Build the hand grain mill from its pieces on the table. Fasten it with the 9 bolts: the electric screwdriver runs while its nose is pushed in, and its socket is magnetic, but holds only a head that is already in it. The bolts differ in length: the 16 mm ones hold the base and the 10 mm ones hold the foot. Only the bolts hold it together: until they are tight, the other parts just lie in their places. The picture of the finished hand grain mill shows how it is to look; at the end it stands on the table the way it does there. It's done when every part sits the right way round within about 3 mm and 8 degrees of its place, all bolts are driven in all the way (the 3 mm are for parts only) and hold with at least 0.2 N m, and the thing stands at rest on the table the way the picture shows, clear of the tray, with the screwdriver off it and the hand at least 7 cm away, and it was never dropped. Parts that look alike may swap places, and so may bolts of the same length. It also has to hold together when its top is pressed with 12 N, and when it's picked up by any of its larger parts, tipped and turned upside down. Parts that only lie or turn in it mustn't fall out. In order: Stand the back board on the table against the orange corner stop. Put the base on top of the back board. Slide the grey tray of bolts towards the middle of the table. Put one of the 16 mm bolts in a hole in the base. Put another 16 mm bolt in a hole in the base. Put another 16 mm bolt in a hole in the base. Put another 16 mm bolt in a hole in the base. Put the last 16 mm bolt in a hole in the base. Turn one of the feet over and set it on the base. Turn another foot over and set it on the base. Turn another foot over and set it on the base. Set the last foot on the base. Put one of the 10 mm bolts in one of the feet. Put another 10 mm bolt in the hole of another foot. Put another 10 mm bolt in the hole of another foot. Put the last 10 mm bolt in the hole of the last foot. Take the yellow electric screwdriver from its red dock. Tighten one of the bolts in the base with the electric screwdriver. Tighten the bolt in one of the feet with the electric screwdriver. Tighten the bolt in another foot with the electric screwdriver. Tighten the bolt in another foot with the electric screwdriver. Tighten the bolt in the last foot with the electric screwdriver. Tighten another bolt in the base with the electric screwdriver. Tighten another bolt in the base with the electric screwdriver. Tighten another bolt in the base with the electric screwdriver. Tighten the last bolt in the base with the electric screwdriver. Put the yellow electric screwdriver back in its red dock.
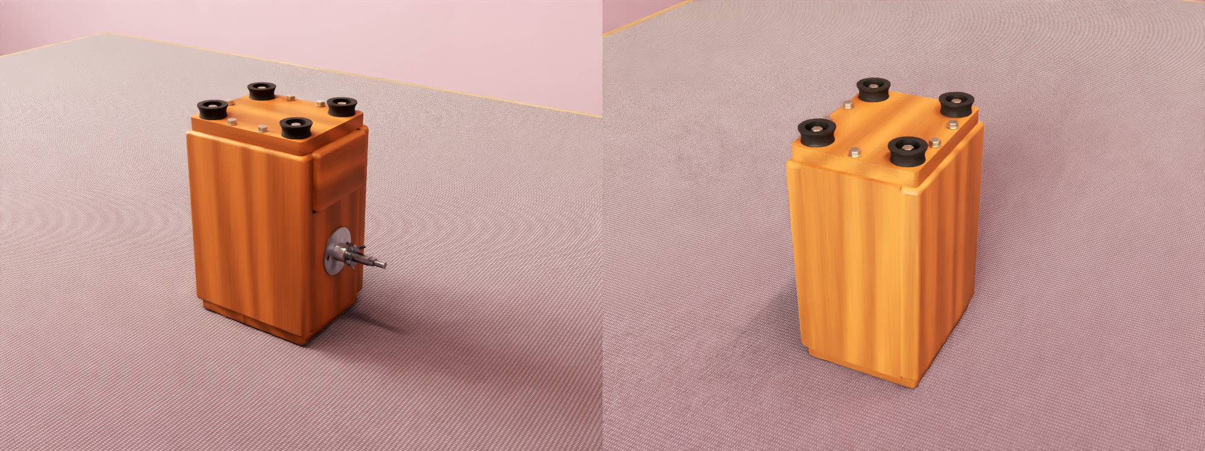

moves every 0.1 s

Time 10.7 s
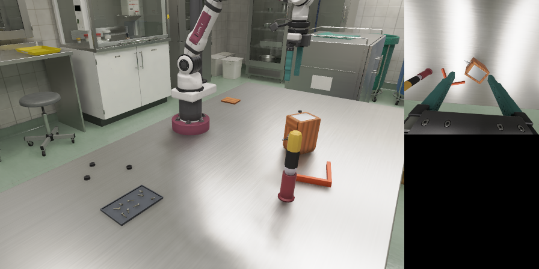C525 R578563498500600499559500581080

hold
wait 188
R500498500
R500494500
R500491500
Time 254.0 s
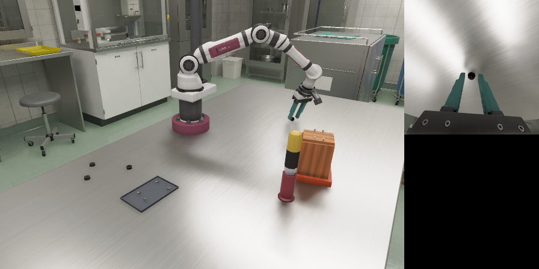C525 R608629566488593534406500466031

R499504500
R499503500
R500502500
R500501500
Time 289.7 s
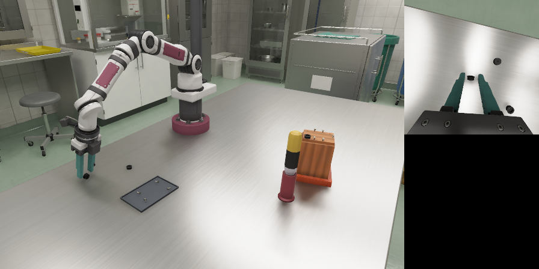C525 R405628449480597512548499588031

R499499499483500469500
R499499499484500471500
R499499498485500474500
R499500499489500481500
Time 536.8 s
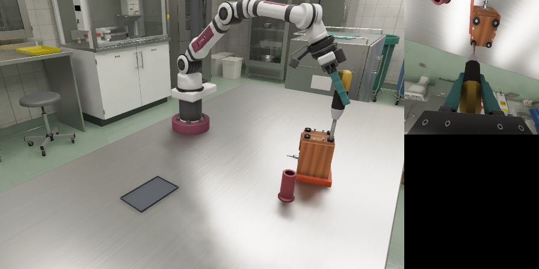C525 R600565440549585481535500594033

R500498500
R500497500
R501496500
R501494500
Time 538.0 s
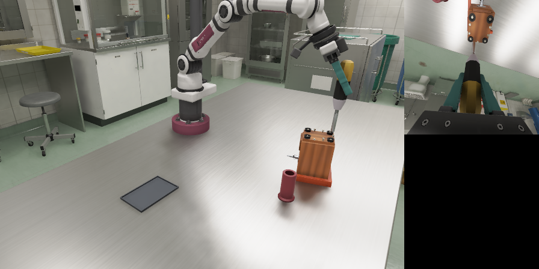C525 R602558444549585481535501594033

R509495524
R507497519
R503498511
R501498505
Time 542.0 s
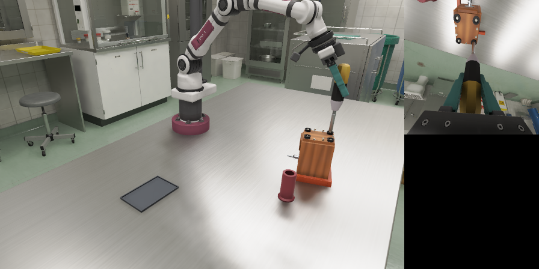C525 R605563453549585481535501594033

hold
R500502500
R500503500
R500503500
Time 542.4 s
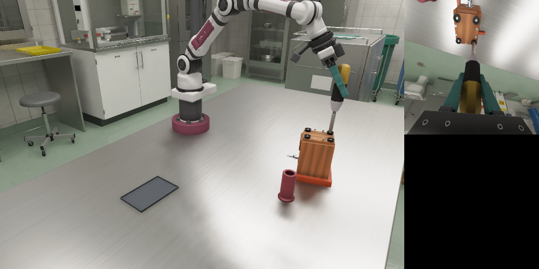C525 R605563453549585481535501594033

R500505500
R501505500
R501505500
hold
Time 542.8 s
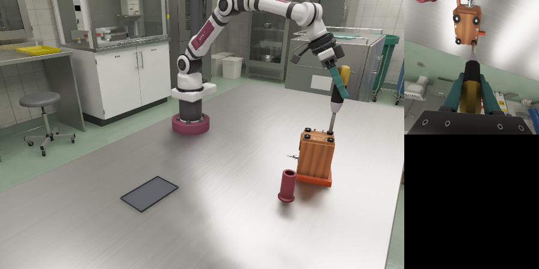C525 R605565453549585481535501594033

R500504500
hold
hold
R500502500
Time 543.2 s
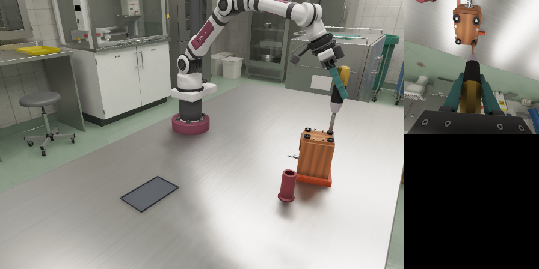C525 R605565453549585481535501594033

R500500500
R500498500
R500498500
R500499500
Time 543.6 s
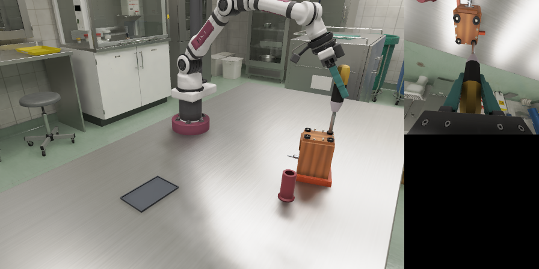C525 R605564453549585481535501594033

hold
hold
hold
hold
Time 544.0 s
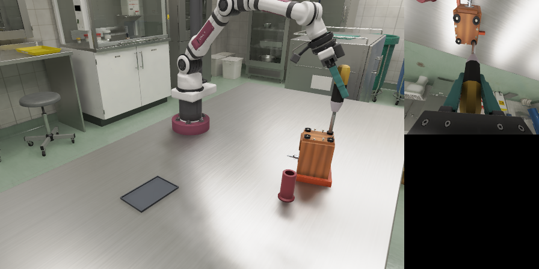C525 R605564453549585481535501594033

hold
hold
hold
hold
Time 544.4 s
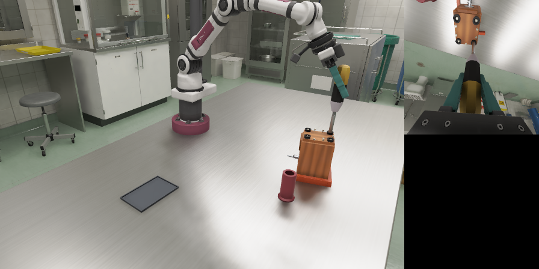C525 R605564453549585481535501594033

hold
hold
hold
hold
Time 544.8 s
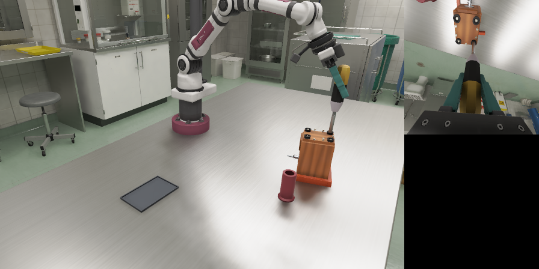C525 R605564453549585481535501594033

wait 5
R500501501
R500504500
R501507500
R501508499
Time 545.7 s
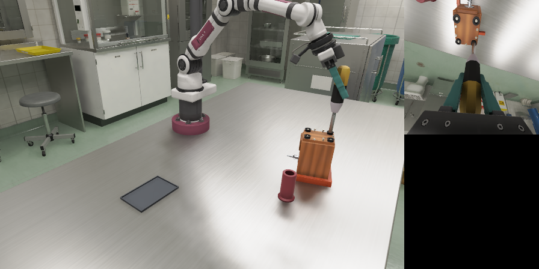C525 R605565453549585481535501594033

R502508500
R502508499
R501508499499500500500
R501508498
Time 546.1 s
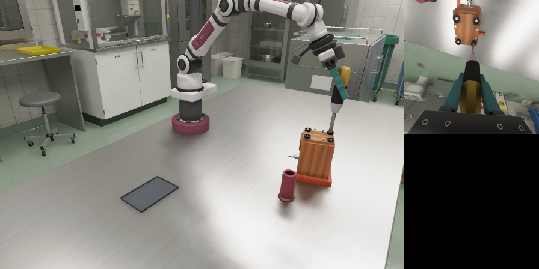C525 R605565453549585481535501594033

R500508497498500500500
R500508496497500501500
R500508495
R500508495496500501500
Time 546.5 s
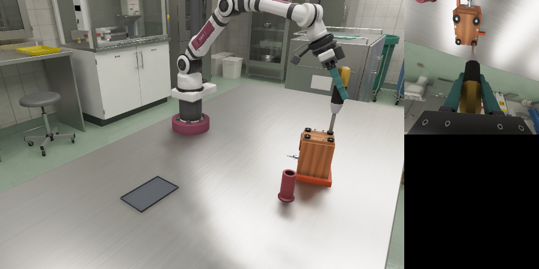C525 R605565452549585481535500594033

R500508495495500501500
R500508495
hold
hold
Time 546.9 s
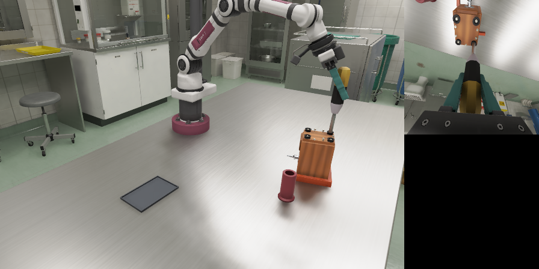C525 R605565452549585481535501594033

R499508495
hold
R500508495
R500508495
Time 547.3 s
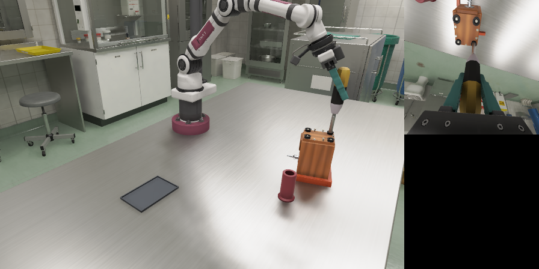C525 R605566452549585481535501594033

hold
hold
hold
hold
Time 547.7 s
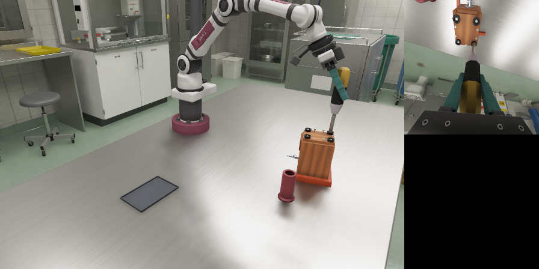C525 R605566452549585481535501594033

hold
hold
hold
hold
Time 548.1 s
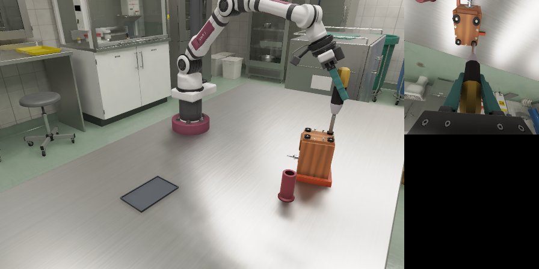C525 R605566452549585481535501594033

hold
hold
hold
hold
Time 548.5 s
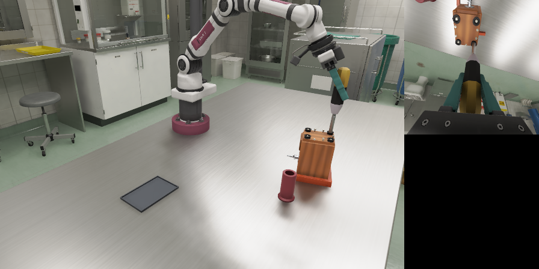C525 R605566452549585481535501594033

hold
hold
hold
hold
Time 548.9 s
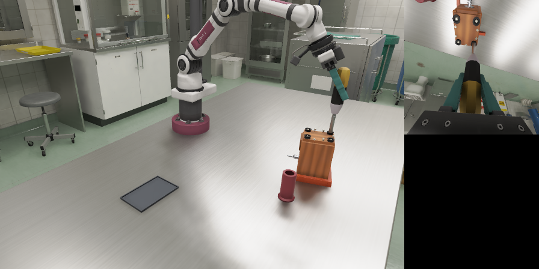C525 R605566452549585481535501594033

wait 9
R500508496
R501508496497500501500
R501507497499500501500
R501507498499500500500
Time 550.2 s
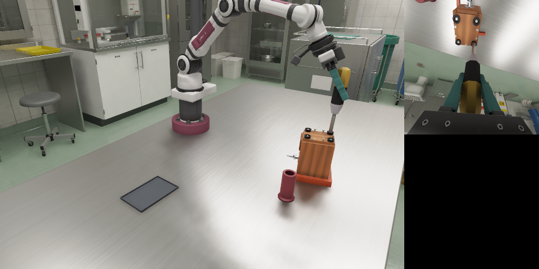C525 R605566452549585481535500594033

R501507499499500500500
R501506500
R500504500500500500500
R500501500
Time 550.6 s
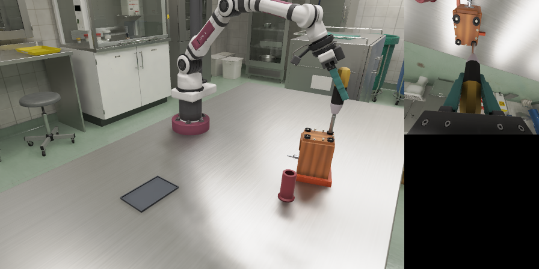C525 R605566452549585481535501594033

R500499500
R499498500
R499498500
R500498500
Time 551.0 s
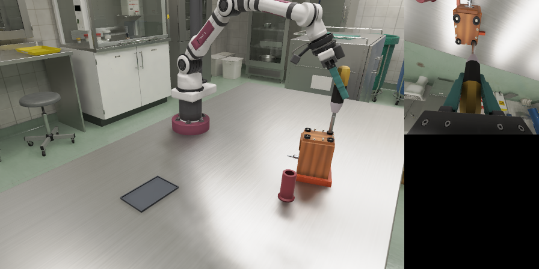C525 R605565452549585481535500594033

R500497501
R500495501
R500493500
R500491500
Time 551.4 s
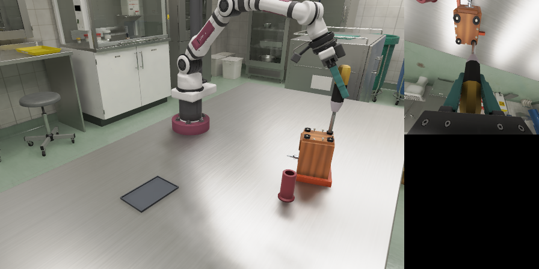C525 R605564452549585481535501594033

R500492500
R500492500
R499492501
R496490502
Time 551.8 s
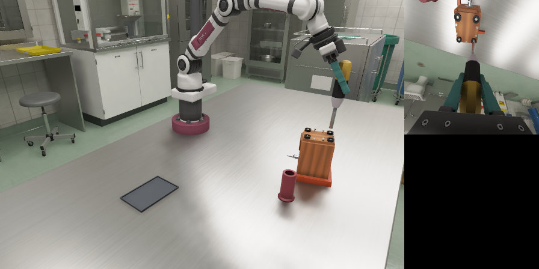C525 R605560453549585481535500594033

R491491505
R489493508
R491496507
R495498504
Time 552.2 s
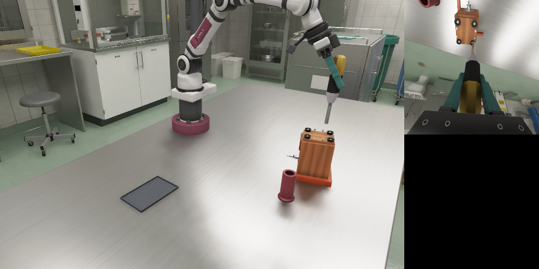C525 R601558455549585481535501593033

R498498502
R499499501
hold
hold
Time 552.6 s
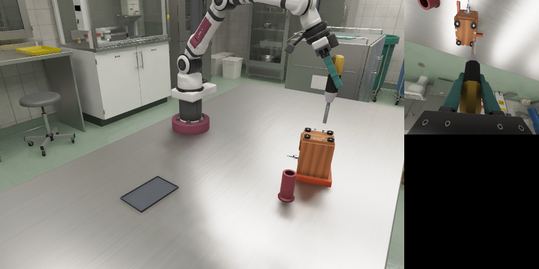C525 R600558456549585481535501594033

hold
hold
hold
hold
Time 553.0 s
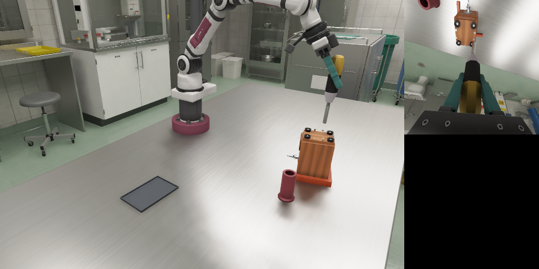C525 R600558456549585481535501594033

hold
hold
hold
hold
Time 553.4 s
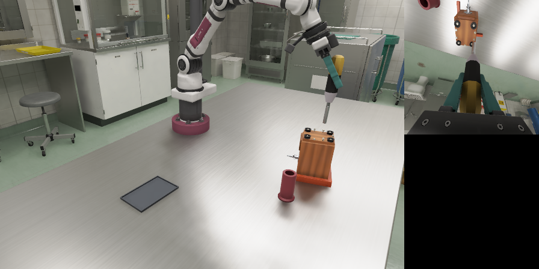C525 R600558456549585481535501594033

hold
hold
hold
hold
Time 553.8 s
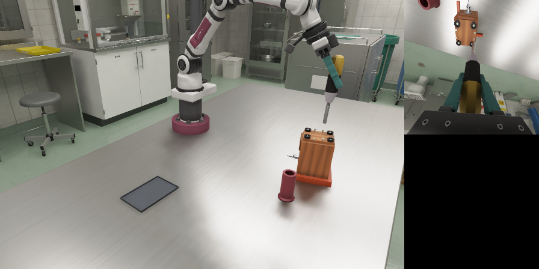C525 R600558456549585481535501594033

R500501500
R500504500
R499507500
R499507500
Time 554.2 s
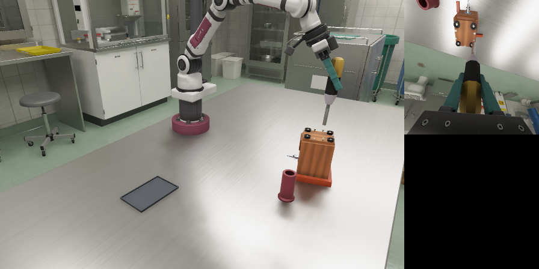C525 R600560456549585481535500594033

R500506500
R500505501
R500504501
R500504500
